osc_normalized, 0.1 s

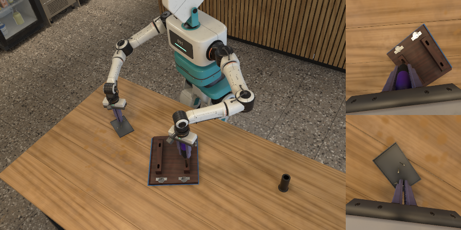R 560 -132 15, 0 0 -100, 65 -76 0, 6. L 468 416 155, -1 -1 -100, 38 -93 0, 31. Base. Camera 974 1223 1479, -34 -59 -74, -80 59 -10

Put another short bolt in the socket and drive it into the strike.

[0.043, 0.019, 0.006, 0.000, 0.000, 0.000, 0.94, 0.001, 0.003, -0.010, 0.000, 0.000, 0.000, 0.63, 0.000, 0.000, 0.000]
